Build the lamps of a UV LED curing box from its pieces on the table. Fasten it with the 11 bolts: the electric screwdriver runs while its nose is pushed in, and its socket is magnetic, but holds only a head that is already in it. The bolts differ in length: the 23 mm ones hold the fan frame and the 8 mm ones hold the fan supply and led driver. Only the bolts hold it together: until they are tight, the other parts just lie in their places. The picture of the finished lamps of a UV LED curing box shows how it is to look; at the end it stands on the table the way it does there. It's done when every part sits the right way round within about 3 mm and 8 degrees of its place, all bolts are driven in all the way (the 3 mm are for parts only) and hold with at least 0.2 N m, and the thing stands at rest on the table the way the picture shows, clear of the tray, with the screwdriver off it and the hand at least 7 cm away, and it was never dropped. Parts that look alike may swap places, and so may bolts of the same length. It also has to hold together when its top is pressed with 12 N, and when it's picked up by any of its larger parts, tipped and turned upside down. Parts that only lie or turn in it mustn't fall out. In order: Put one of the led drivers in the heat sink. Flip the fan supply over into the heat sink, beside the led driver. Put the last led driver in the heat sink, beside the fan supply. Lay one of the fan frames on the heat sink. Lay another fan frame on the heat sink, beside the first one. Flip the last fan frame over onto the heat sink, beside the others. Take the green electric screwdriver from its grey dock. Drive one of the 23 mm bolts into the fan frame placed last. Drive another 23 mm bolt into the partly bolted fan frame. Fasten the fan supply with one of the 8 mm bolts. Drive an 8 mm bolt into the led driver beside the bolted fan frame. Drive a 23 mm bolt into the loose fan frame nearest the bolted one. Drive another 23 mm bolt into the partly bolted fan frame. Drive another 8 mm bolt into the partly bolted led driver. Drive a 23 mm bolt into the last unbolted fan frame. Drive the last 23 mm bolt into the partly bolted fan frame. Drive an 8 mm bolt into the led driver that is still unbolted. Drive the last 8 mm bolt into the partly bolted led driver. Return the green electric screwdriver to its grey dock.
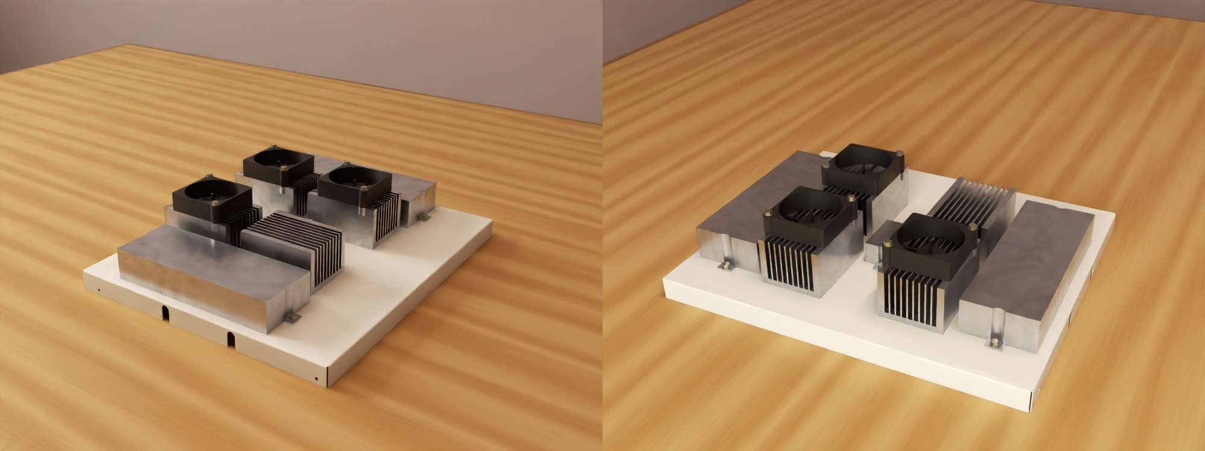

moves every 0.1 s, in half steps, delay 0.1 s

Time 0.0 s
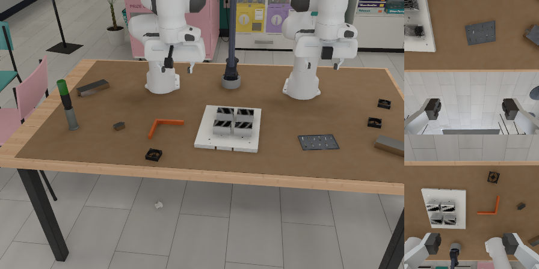C536 R471640537501600501401501514080e444574654 L597643543500600499599500486080e617568659

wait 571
L508506500500498500500
L519516500500494500500
L537530499500486500500
L554542498500482500500
L570556497500476500500
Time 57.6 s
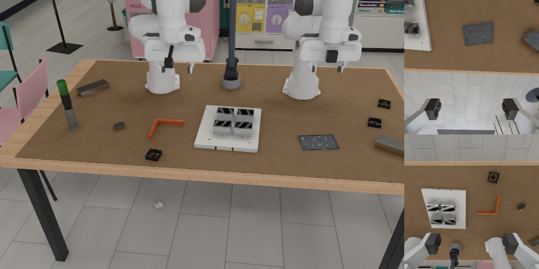C536 R471640537501600501401501514080e444574654 L602647543501600499600499492080e617568659

L578562495500474500500
L582564493500472500500
L582564493500472500500
L580562494498472501500
L578562495499472498500
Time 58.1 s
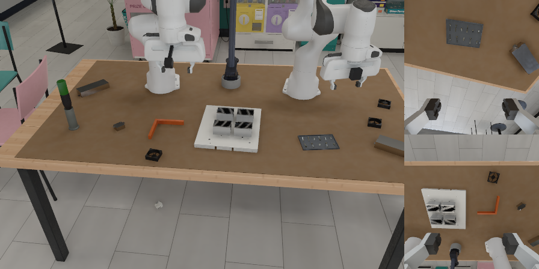C536 R471640537501600501401501514080e444574654 L623664541500600500599500517080e618569654

L577562493499472498500
L579564492500472500500
L582564493498472501500
L582562495497474499500
L581562498499474498500
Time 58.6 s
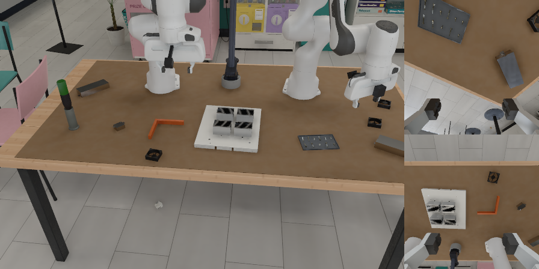C536 R471640537501600500401501514080e444574654 L644680539500600500591500541080e621570642

L579562497499472498500
L578562495499472498500
L577562493500472500500
L579562492500472500500
L581562492497472499500
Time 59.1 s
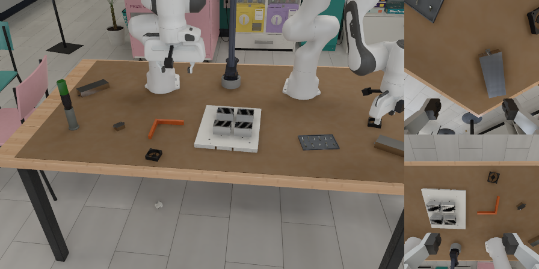C536 R471640537501600500401501514080e444574654 L665697538500600501578500563080e625576627

L577564493497474499500
L572566495499474498500
L559566494499478498500
L546564494497484499500
L526558496498492501500
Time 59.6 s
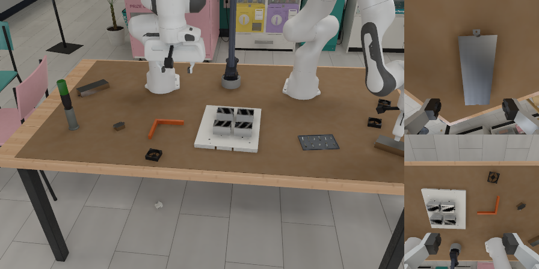C536 R471640537501600500401501514080e444574654 L683714537501600500562499579080e632586611

L511548496500496500500
L501534497
L502520499
L500510500
hold
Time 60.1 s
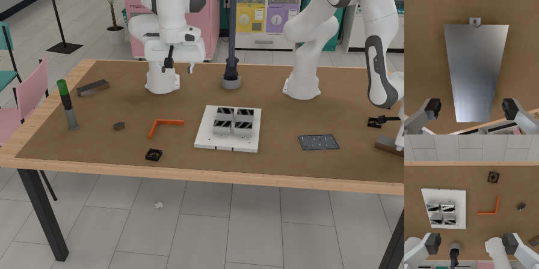C536 R471640537501600501401501514080e444574654 L686723537500600500559500581080e635593604

hold
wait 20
L499500503
L497500505500502500500
L496504508
L496510508
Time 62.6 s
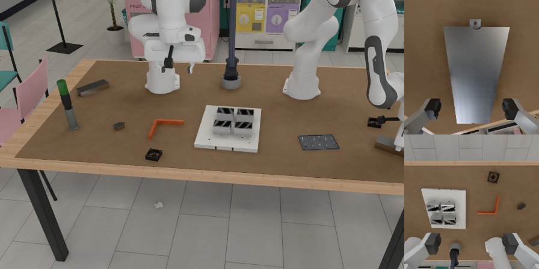C536 R471640537501600501401501514080e444574654 L685724537500600500560500580080e635593604

L496514508
L497516505
L501512502
L500510500
hold
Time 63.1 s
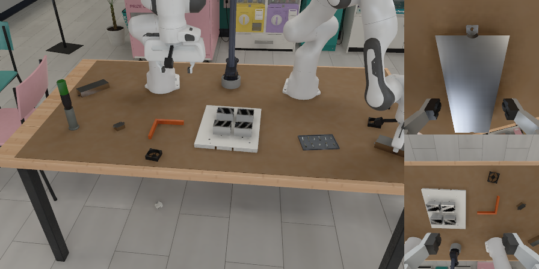C536 R471640537501600501401501514080e444574654 L685727538500600500560500580080e636594604

hold
hold
L500500500500500500473
hold
hold
hold
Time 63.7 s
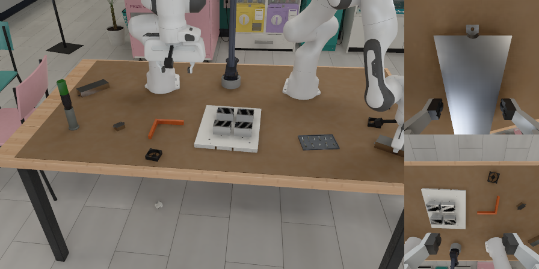C536 R471640537501600501401501514080e444574654 L685727538501600500560500580067e636594603

hold
hold
hold
L500500500500500500490
hold
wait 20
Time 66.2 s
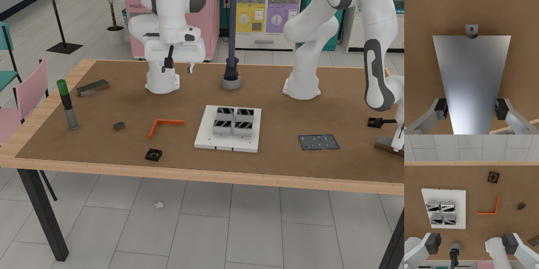C536 R471640537501600501401501514080e444574654 L685727538500600500560500580059e636594603

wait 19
L500498500
R501502504499496498500 L500492500
R504506507498492494500 L500482500
R508512512496486489500 L499462498
R512516517495480483500 L497446499497502499500
R513520523493474479500 L484436503497506499500
R517520526492472475500 L468438510500508500500
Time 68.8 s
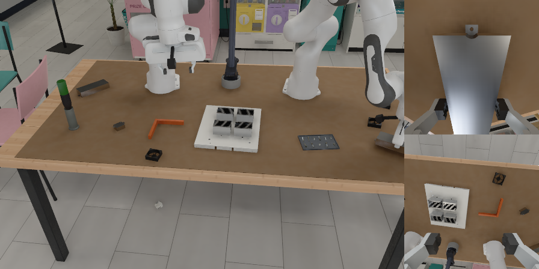C536 R473642540508600499400509504080e444573658 L684722539501600499560500580059e635590606

R519522528490472476500 L445444513500510500500
R519522528488472476500 L427454514500514500500
R519522528488470476500 L415458516500516500500
R517520526487472477500 L410458515502518499500
R517520526484472476500 L407458518503518501500
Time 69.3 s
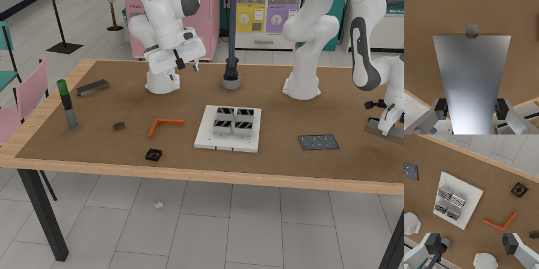C536 R478648547531595496407529476080e442571665 L669709542501600499569500573059e627580618

R515522527484474476500 L406460521501518502500
R517522526485474478500 L406462521500518500500
R517522528483474478500 L407462518500518500500
R517520528480474477500 L409464516501520502500
R517520528480476477500 L410464513501520502500
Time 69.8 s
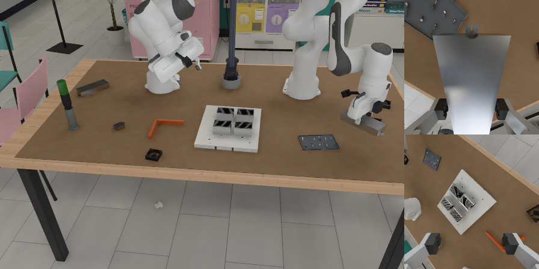C536 R482653554552585492424541449080e442570670 L645700547501600499580499561059e621573633

R518522526478478477500 L409464511500518500500
R517522526478478477500 L409462505500518500500
R516522524476478478500 L408464501501518502500
R516522524475478479500 L405464498501518502500
R516522524475480479500 L404462501500518500500
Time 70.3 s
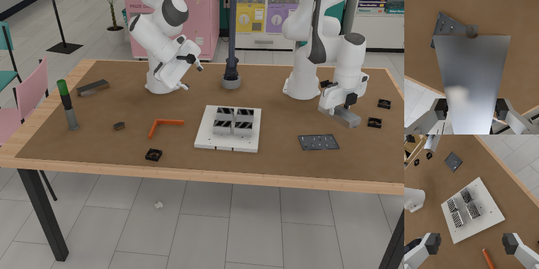C536 R487659561570570490447542426080e441569672 L621691550501600499589500546059e618570644

R515522521475482479500 L403462503500518500500
R515522521475482479500 L406464508500518500500
R515522522473484479500 L408466514501518502500
R516520524470484478500 L409466518501518502500
R517520528470486478500 L408464522500516500500
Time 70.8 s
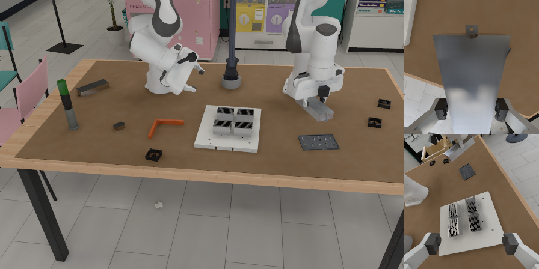C536 R491664567584553487468529410080e441570671 L596683552501600499595500531059e615569650

R516522531470488478500 L410464526500516500500
R514522533471488480500 L410462528498518501500
R512520532473490481500 L414462533501518502500
R510514526478492484500 L414460539501518502500
R508510519486494488500 L414462541500518500500
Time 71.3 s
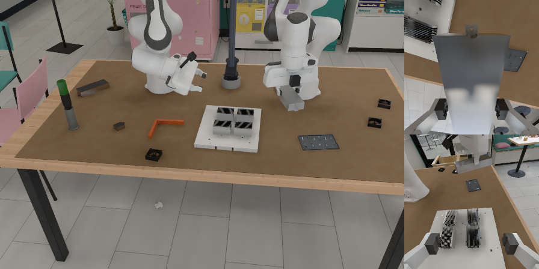C536 R495670575594532485482507402080e441570668 L572675559500600499599500516059e614569656

R505504511491496492500 L414462539500518500500
L414464533500518500500
L412464527501518502500
L411464523501518502500
L412464519500518500500
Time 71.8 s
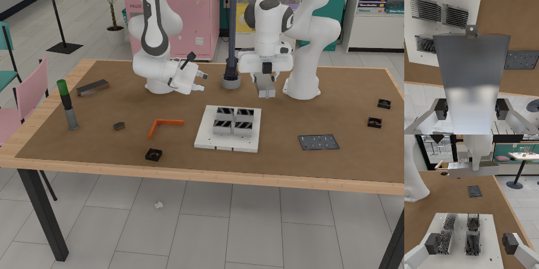C536 R496671577596525486485500401080e441571666 L549666568500600499600500500059e612569659

L417466517500516500500
L431470513500514500500
L453478510501510502500
L473486508501506502500
L489492504
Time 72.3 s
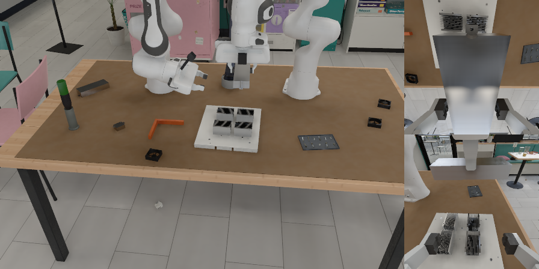C536 R496671577596525486485501401080e441571666 L530659573500600499599499486059e608569655

hold
hold
hold
L500494500
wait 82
R496500501 L499498498500498500500
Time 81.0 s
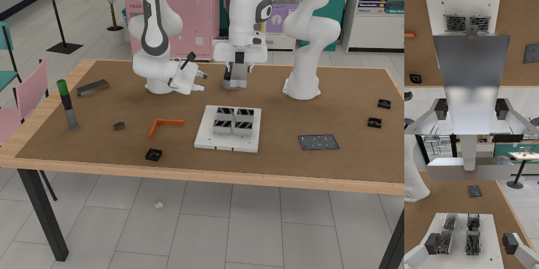C536 R496671577596525486485501401080e441571666 L529658573500600499599500485059e608569655

R487498504 L499500496500494500500
R470494505 L498508492500488500500
R448488508 L495518489500480500500
R431488509499498503500 L493528485500472500500
R420496506497496509500 L492532481500466500500
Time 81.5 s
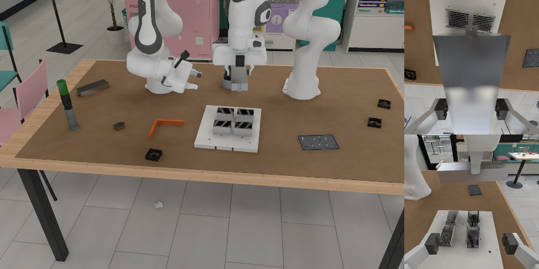C536 R488669579596526486485500401080e439570668 L528662571500600499600500497059e607569653

R416506501493494517476 L489534478500464500500
R414522491491494524500 L490534480500464500500
R417534488489494531500 L490534482500464500500
R419540488487492533500 L491534484500462500500
R419542489486490536500 L491536484500462500500
